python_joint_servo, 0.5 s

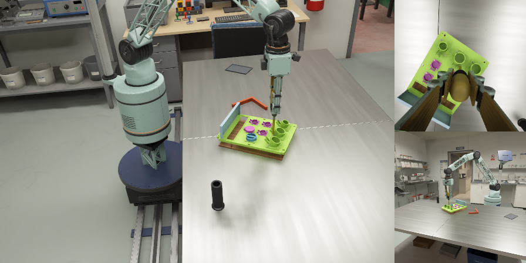R joints 98 39 84 0 58 140, -94 -854 961, 0 0 -100, -85 -53 0, 34. Torso joints 6. Base. Camera -1257 -1310 1708, 66 49 -57, 55 -83 -9
arm.servo_j([1.716, 0.676, 1.461, 0.002, 1.006, 2.438])
arm.gripper.move(0.034)
torso.move(0.006)
base.move(0.000, 0.000, 0.000)

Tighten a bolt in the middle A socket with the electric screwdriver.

arm.servo_j([1.714, 0.679, 1.465, 0.004, 1.000, 2.439])
arm.gripper.move(0.025)
